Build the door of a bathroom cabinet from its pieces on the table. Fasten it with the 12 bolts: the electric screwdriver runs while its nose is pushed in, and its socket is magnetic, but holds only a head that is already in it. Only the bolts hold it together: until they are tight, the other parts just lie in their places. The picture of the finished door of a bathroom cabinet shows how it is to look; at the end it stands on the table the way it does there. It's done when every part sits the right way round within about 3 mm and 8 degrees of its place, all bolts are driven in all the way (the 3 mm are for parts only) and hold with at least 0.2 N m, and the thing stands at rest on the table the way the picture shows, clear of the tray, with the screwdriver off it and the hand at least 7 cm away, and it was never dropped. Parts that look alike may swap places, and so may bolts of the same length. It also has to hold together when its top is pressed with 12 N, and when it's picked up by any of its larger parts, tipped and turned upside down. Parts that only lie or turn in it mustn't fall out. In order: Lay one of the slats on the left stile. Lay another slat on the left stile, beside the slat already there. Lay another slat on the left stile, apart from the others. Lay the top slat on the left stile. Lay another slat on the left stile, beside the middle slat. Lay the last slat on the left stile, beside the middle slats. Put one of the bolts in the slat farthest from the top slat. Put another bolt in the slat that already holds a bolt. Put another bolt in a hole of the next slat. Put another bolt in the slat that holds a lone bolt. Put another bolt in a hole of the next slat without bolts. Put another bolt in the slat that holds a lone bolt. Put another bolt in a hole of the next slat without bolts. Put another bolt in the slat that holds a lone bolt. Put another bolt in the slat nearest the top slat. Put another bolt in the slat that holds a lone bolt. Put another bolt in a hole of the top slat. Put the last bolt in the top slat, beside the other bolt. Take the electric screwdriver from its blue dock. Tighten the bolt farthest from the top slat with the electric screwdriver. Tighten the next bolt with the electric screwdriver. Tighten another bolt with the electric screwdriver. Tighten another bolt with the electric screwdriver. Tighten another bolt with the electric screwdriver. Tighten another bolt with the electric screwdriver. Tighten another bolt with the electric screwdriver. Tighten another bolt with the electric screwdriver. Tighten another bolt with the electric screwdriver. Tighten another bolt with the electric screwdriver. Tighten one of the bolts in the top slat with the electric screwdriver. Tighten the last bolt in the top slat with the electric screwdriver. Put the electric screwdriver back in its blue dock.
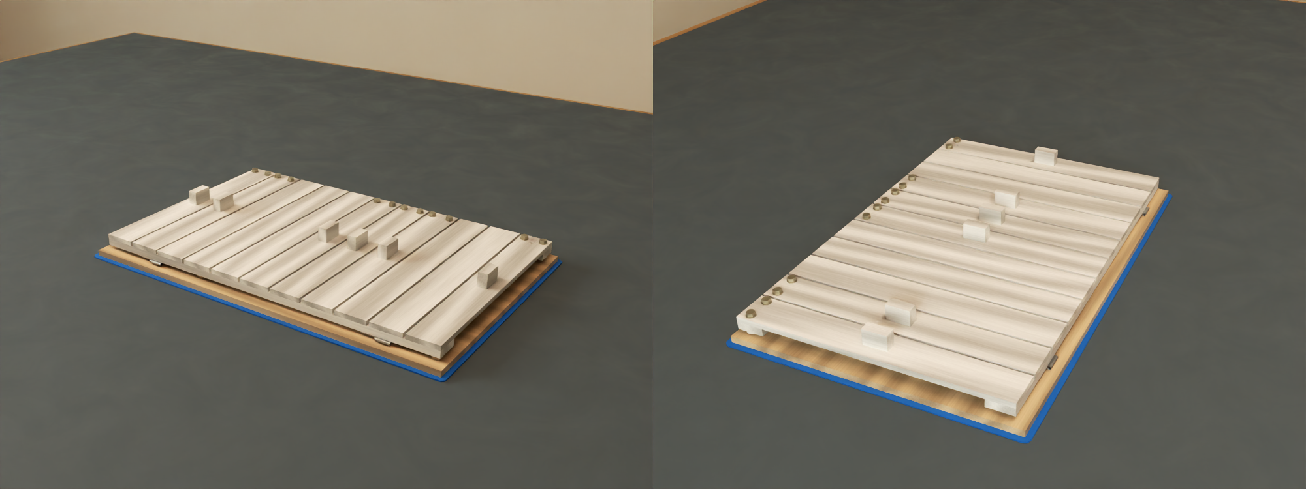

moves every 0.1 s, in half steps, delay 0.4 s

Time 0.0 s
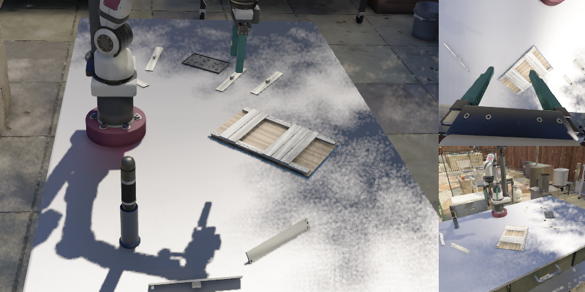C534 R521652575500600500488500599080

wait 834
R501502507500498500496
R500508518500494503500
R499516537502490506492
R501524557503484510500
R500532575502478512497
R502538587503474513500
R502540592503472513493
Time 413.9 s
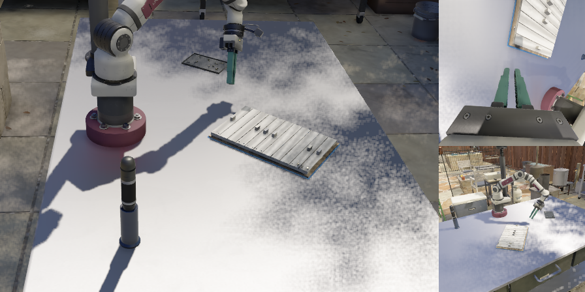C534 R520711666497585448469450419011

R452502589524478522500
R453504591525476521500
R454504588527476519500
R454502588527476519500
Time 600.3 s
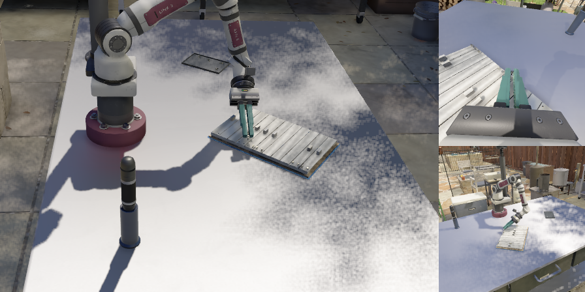C534 R535716590511548413401500488006

R500500500
hold
hold
hold
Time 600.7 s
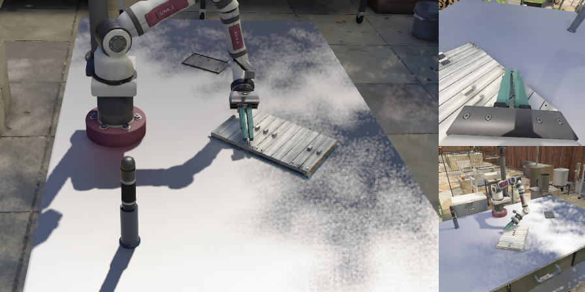C534 R535717590511548413401500488006

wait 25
R500504500
R500506500
R501506502
R501506502
R500506500
R500504500
R500504500
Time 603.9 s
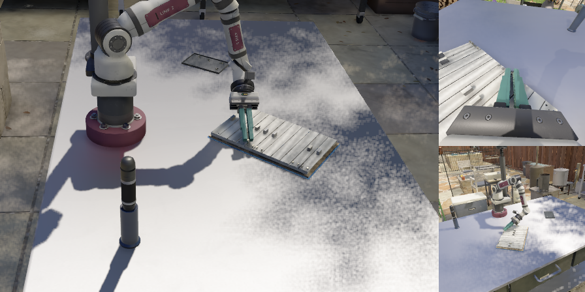C534 R535718590511548413401500488006

hold
hold
hold
hold
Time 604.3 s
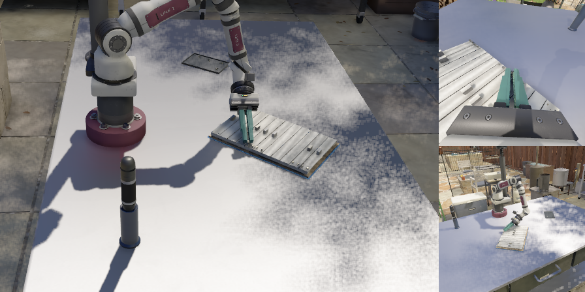C534 R535719591511548413401500488006

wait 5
R498502501
R497502500
hold
hold
hold
hold
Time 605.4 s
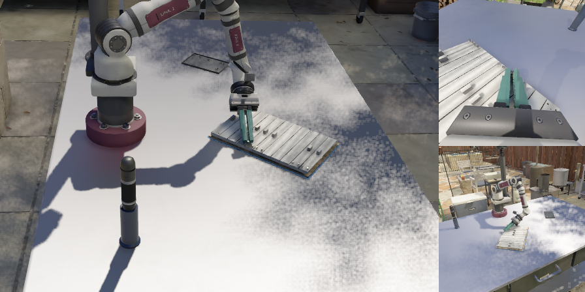C534 R535719591511548413401500488006

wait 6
R500502500
hold
R500502500
R500502500
R500502500
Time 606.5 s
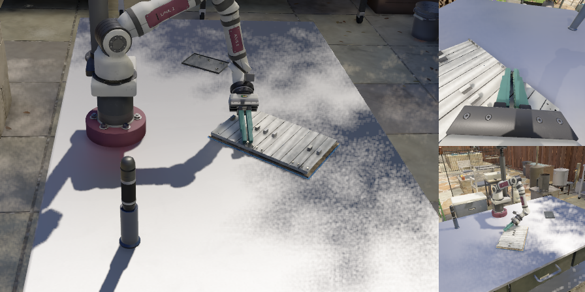C534 R535719591511548413401500488006

R500502500
hold
hold
hold
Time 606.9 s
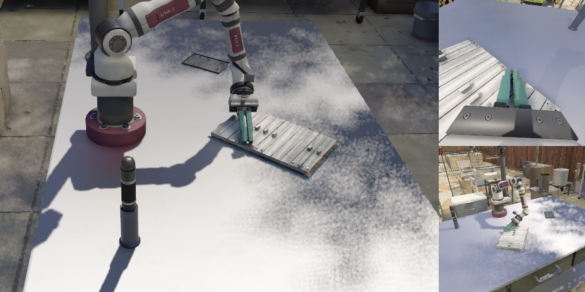C534 R535720591511548413401500488006

hold
hold
hold
R500500500500500500514
R500500500500500500505
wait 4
